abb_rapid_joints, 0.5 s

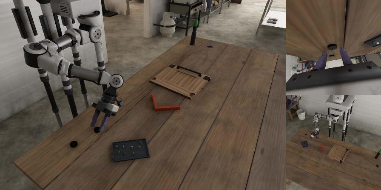R joints 89 93 -109 122 -132 98 -53, 583 -349 26, 0 -68 -73, 100 0 0, 42. Torso joints 574. Base. Camera 1099 -750 672, -44 67 -60, 83 56 0
MoveAbsJ [88.8,93.2,-108.8,122.2,-132.4,98.3,-53.2], vmax, fine, tool0;
g_MoveTo 41.5;
Set_torso [573.6];
Set_base [0.0,0.0,0.0];

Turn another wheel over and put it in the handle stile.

MoveAbsJ [87.9,92.5,-111.1,121.9,-135.2,98.6,-51.4], vmax, fine, tool0;
g_MoveTo 34.5;
Set_base [0.1,0.3,0.0];
